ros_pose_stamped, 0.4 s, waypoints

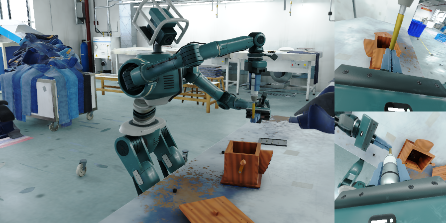R 531 10 351, 0 0 -100, 76 -65 0, 32. L 530 19 201, 9 -99 -10, -100 -9 0, 2. Base. Camera 1020 -1482 623, -52 82 -24, 85 53 -2
right_pose: {position: {x: 0.5306, y: 0.0097, z: 0.3513}, orientation: {x: -0.907, y: -0.421, z: -0.002, w: 0.001}}
right_gripper: {position: 0.0316}
left_pose: {position: {x: 0.5298, y: 0.0195, z: 0.2010}, orientation: {x: 0.548, y: -0.499, z: 0.495, w: 0.453}}
left_gripper: {position: 0.0017}
base: {forward: 0.0000, left: 0.0000, turn_left: 0.000}

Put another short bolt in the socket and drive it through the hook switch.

right_pose: {position: {x: 0.5305, y: 0.0098, z: 0.3476}, orientation: {x: -0.904, y: -0.428, z: 0.001, w: -0.001}}
right_gripper: {position: 0.0002}
left_pose: {position: {x: 0.5293, y: 0.0193, z: 0.2047}, orientation: {x: 0.545, y: -0.497, z: 0.498, w: 0.455}}
left_gripper: {position: 0.0044}
base: {forward: -0.0004, left: -0.0008, turn_left: 0.000}
